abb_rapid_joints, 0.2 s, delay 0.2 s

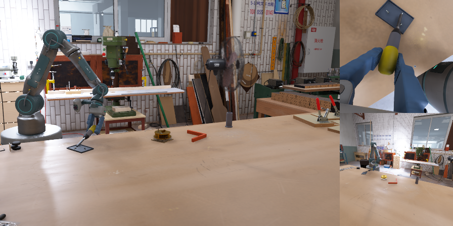R joints -63 19 126 -42 52 -44, 325 284 46, 41 -36 -84, -66 -75 0, 34. Torso joints 5. Base. Camera 2053 -35 534, -89 41 -22, 42 91 1
MoveAbsJ [-62.6,19.4,126.0,-42.2,52.2,-44.3], vmax, fine, tool0;
g_MoveTo 34.0;
Set_torso [5.1];
Set_base [0.0,0.0,0.0];

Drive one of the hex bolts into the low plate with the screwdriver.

MoveAbsJ [-61.8,16.5,125.3,-39.8,53.6,-48.3], vmax, fine, tool0;
g_MoveTo 0.0;
Set_base [0.1,0.0,0.0];
